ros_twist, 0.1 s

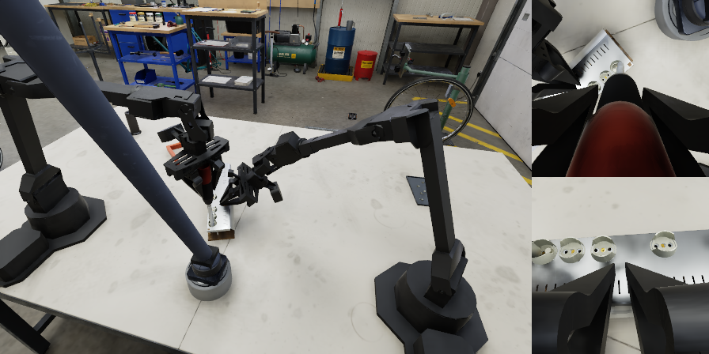R 208 45 52, -27 66 -71, 93 38 0, 8. L 127 47 165, 0 -2 -100, -92 38 -1, 34. Camera -310 -211 571, 77 20 -60, 26 -97 1

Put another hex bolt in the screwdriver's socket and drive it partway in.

right_twist: {linear: {x: 0.000, y: 0.000, z: 0.000}, angular: {x: 0.00, y: 0.00, z: 0.00}}
right_gripper: {position: 0.008}
left_twist: {linear: {x: 0.000, y: 0.000, z: 0.000}, angular: {x: 0.00, y: 0.00, z: 0.00}}
left_gripper: {position: 0.024}
